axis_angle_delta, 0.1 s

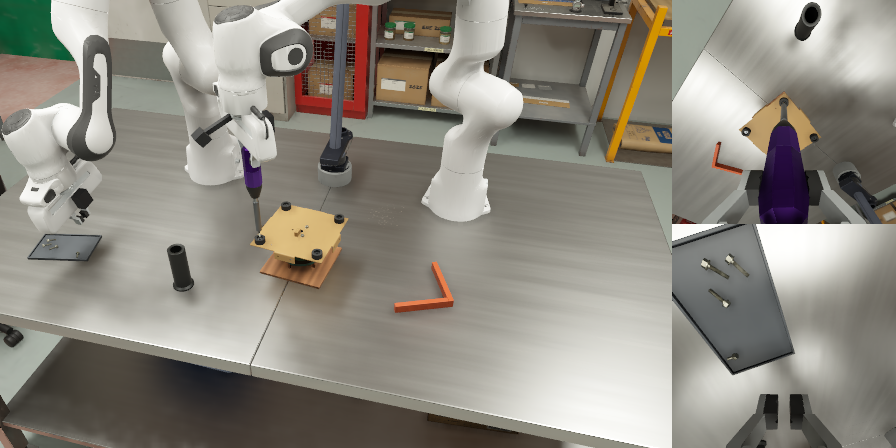R 448 -526 848, -17 13 -98, -98 8 18, 9. L 446 -69 1081, 0 0 -100, -72 -69 0, 34. Camera 1357 330 1653, -77 -19 -61, -24 97 1

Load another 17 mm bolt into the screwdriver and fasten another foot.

right position: 0.3 -2.5 -0.5; rotation: 0.13 -0.13 0.98 15.5; gripper: 1.0
left position: 0.0 0.0 0.1; gripper: 0.0
